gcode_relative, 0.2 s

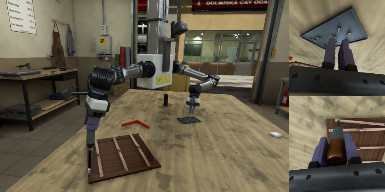R 346 -871 982, -17 -23 -96, -93 36 8, 30. L 381 -49 818, 9 -37 -93, 98 22 1, 11. Base. Camera 848 -1181 1235, -61 75 -25, 77 64 2

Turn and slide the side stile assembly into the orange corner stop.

T1 G91 G1 X-9.4 Y-4.0 Z-1.2 A0.5 B-3.1 C-7.7 S0.2
